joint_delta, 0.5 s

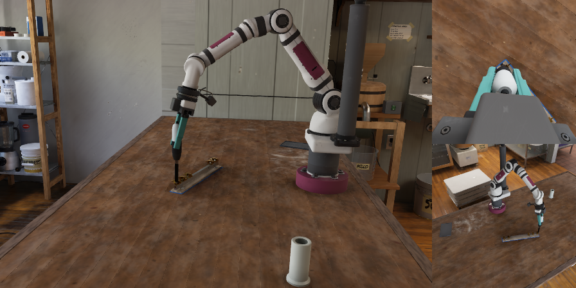R joints -15 32 92 -10 48 -25, 475 139 161, 23 10 -97, 43 -90 1, 30. Camera 251 1308 470, 8 -96 -25, -100 -9 2

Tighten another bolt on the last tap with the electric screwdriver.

R500497498498506498491
